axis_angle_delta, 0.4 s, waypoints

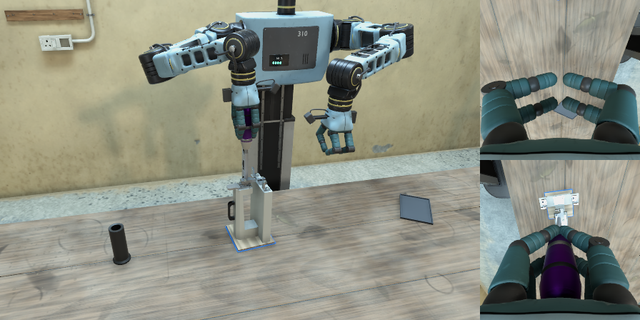R 476 -241 333, 1 5 -100, 100 0 1, 0, tips 20 -7 130, 19 5 131, -19 7 128, -19 -7 129. L 522 -13 265, 0 -2 -100, -100 -1 0, 6, tips 19 11 109, 19 -11 109, -19 -11 108, -19 11 109. Base. Camera 1326 -447 709, -87 19 -46, 22 98 0

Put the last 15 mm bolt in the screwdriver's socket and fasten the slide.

right position: 0.0 -0.1 -0.3; rotation: 0.17 0.85 -0.50 0.1; thumb: -0.1 0.8 -0.4; index: 0.0 -1.5 -0.8; middle: 0.0 -1.0 -0.4; ring: 0.0 1.0 -0.5
left position: 0.0 0.0 0.0; gripper: 0.6; thumb: 0.0 0.0 0.0; index: 0.0 0.0 0.0; middle: 0.0 0.0 0.0; ring: 0.0 0.0 0.0
